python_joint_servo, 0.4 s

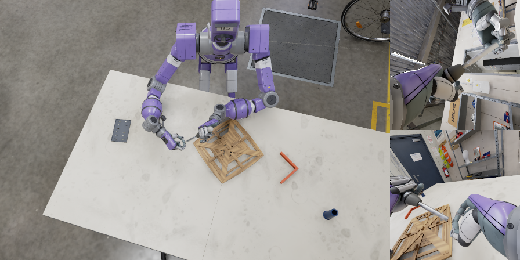R joints 55 37 -4 88 88 -71 13, 560 -199 113, -14 81 -58, 98 17 0, 0, tips 18 40 106, 19 53 107, 7 45 62, -10 43 56. L joints 81 18 -76 102 -60 -51 45, 606 -87 227, 100 6 -5, -7 75 -66, 0, tips 35 -62 104, 20 -36 69, 6 -35 69, -9 -32 64. Torso joints 354. Base. Camera 1170 -88 1689, -40 -4 -92, -1 100 -3
right.servo_j([0.966, 0.642, -0.076, 1.543, 1.533, -1.237, 0.222])
right.gripper.move(0.000)
right.move_thumb(0.018, 0.040, 0.106)
right.move_index(0.019, 0.053, 0.107)
right.move_middle(0.007, 0.045, 0.062)
right.move_ring(-0.010, 0.043, 0.056)
left.servo_j([1.408, 0.322, -1.320, 1.784, -1.041, -0.891, 0.787])
left.gripper.move(0.000)
left.move_thumb(0.035, -0.062, 0.104)
left.move_index(0.020, -0.036, 0.069)
left.move_middle(0.006, -0.035, 0.069)
left.move_ring(-0.009, -0.032, 0.064)
torso.move(0.354)
base.move(0.000, 0.000, 0.000)

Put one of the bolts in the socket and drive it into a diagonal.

right.servo_j([0.972, 0.644, -0.082, 1.572, 1.524, -1.237, 0.258])
right.move_thumb(0.019, 0.043, 0.104)
right.move_index(0.019, 0.050, 0.106)
right.move_middle(0.007, 0.045, 0.063)
right.move_ring(-0.010, 0.043, 0.057)
left.servo_j([1.408, 0.322, -1.318, 1.787, -1.033, -0.892, 0.783])
left.move_thumb(0.034, -0.064, 0.102)
left.move_index(0.021, -0.047, 0.058)
left.move_middle(0.005, -0.044, 0.061)
left.move_ring(-0.009, -0.041, 0.051)
